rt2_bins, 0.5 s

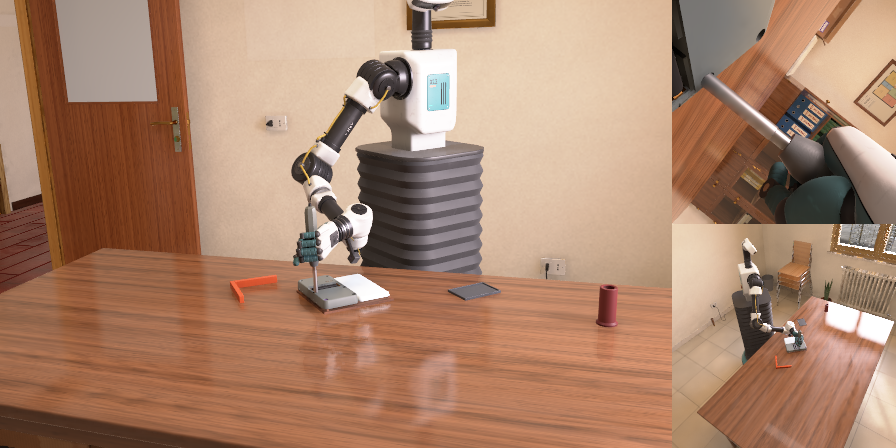R 242 -625 138, -44 -89 -12, 89 -42 -15, 0, tips 35 64 103, 20 38 68, 6 36 68, -9 33 64, -22 31 61. Base. Camera 1779 -1394 653, -83 49 -25, 52 85 -4

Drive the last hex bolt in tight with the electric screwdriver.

0 128 126 127 128 128 128 255 128 128 128 128 128 128 128 128 128 128 128 128 128 128 128 128 128 128
